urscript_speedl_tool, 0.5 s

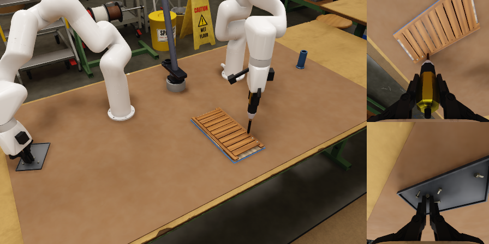R -612 869 847, 21 98 -8, 35 0 94, 6. L 267 687 984, 0 100 0, -2 0 100, 33. Camera 900, 0 64 77, 100 1 0

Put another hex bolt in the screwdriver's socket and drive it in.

speedl(in_tool([0.000, 0.000, 0.000, 0.00, 0.00, 0.00]), a=5) # right
rq_move(255) # right
speedl(in_tool([0.000, 0.000, 0.017, 0.00, 0.00, 0.00]), a=5) # left
rq_move(255) # left
